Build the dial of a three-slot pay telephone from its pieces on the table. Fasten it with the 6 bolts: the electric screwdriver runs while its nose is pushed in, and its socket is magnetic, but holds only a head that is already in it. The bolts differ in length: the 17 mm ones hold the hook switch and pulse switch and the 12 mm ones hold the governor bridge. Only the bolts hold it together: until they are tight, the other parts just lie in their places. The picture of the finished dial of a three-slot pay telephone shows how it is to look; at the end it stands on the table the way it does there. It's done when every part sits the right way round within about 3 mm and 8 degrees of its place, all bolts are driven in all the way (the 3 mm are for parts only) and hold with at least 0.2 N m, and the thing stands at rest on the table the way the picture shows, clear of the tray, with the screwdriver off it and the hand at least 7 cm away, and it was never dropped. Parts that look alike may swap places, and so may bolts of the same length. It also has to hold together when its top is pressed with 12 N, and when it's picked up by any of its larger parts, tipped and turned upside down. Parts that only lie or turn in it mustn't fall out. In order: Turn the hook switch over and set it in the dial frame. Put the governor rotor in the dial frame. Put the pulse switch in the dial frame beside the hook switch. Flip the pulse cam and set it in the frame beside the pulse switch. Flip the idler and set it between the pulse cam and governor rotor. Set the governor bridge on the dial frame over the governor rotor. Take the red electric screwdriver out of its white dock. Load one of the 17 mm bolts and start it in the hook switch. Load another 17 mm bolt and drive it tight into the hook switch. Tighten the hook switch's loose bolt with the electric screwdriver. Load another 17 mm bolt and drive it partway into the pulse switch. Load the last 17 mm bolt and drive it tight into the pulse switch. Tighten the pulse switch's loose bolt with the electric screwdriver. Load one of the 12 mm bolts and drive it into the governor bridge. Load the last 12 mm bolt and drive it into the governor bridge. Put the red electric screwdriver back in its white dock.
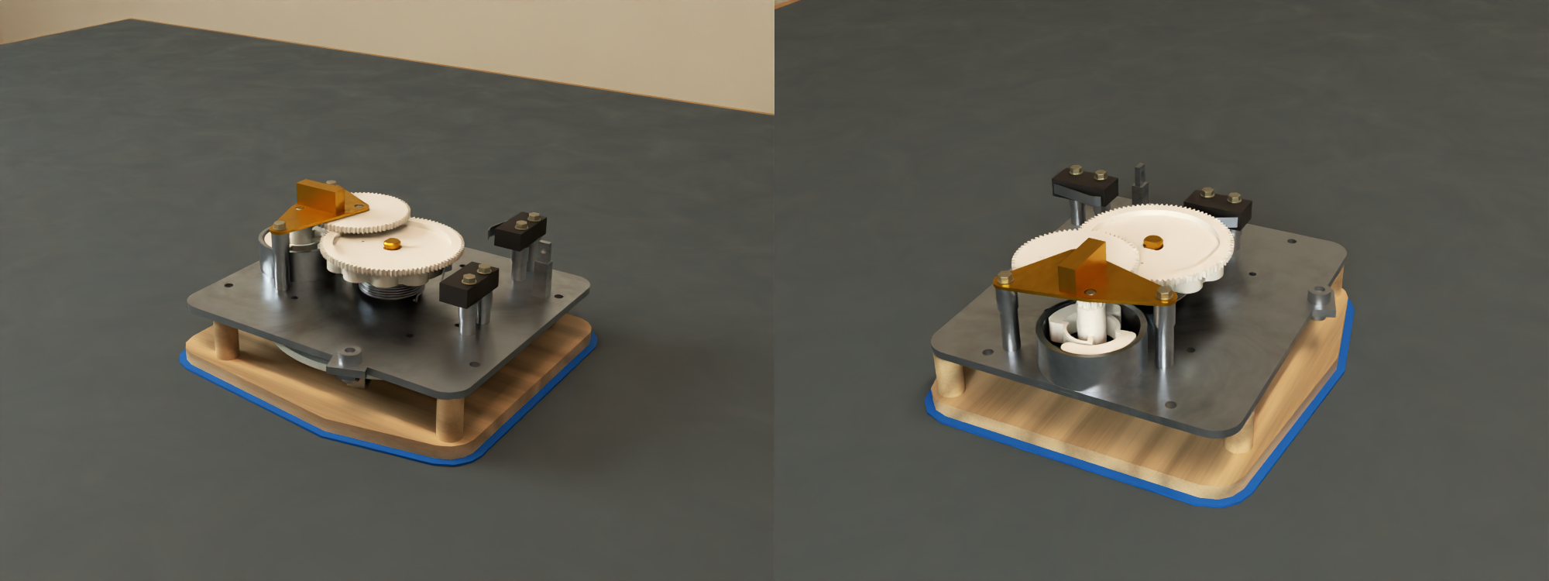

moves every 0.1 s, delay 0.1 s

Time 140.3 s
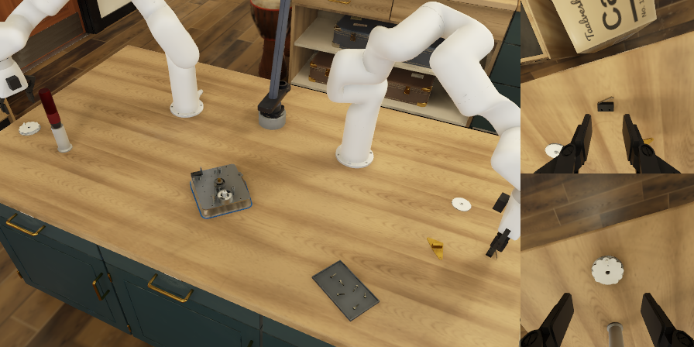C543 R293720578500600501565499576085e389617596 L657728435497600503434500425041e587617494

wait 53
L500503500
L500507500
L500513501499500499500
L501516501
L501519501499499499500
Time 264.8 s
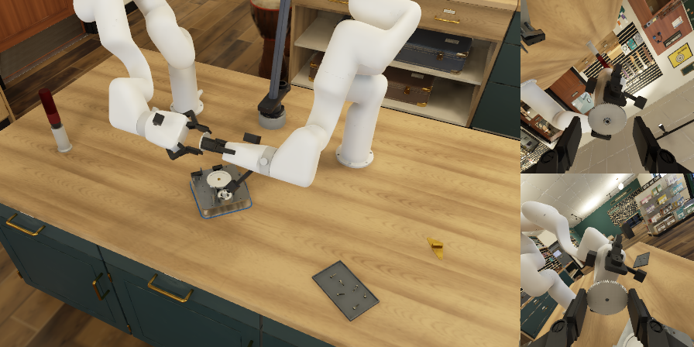C543 R461689490590499457464555425054e398613591 L468689487410501543466438429067e569608513

R494504496491499512500 L530503482495500499500
R500507488487498519500 L533504480490501498460
R506508483484497524500 L536507477485502497460
R509509482482496526500 L539509475481502496460
R509509480481494526500 L542510474480503496460
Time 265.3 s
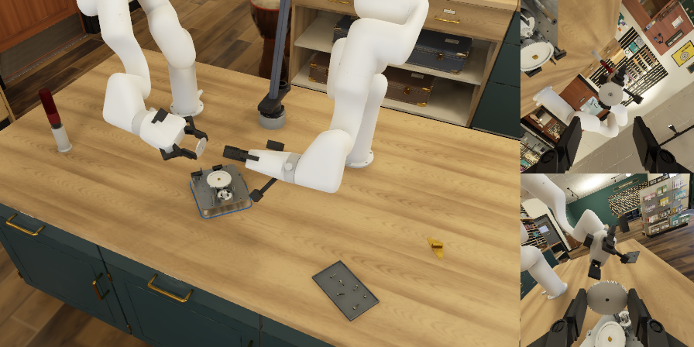C543 R459692486589515458455529415054e403611590 L485691477410509543464430439066e573607515

R507509480482492526500 L542510476480504495463
R507509483482491526500 L545511477479505495500
R508508486482489527500 L546510480478506495500
R506509489484488526500 L546511483479507494500
R505509491485487525500 L546511484479508494500
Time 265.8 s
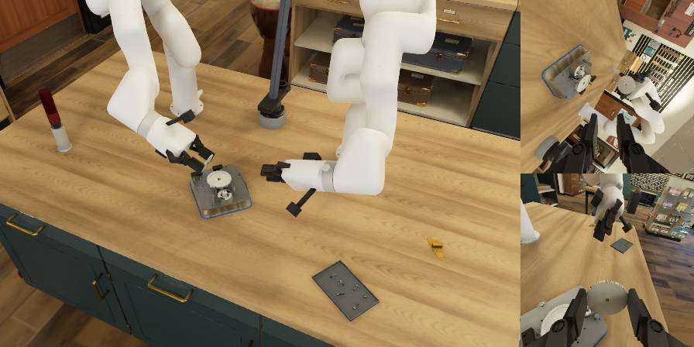C543 R464697477582544462470476408054e409610585 L509696465415533541454415473021e578605518

R506509492485485524500 L547511484478509494500
R507509492486483524500 L548511483477510493500
R505508494487482524500 L547511485478512493500
R505506497488480524500 L548511485479513492500
R504503500489479523500 L547511485480513492500
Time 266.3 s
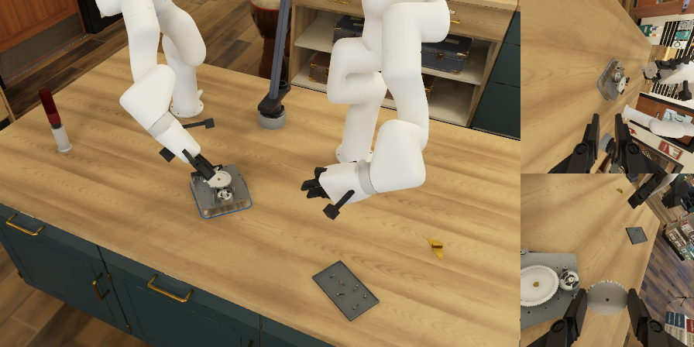C543 R467702472566569469517447417054e415610581 L535703456427558535444419518021e580605521

R503503503490478522500 L547512486480514492500
R502503504492477521500 L548512489481515491500
R502503505493475521500 L548511490481517491500
R501504506495475520500 L548511490482517490500
R501506508496474520500 L549512491482518490500
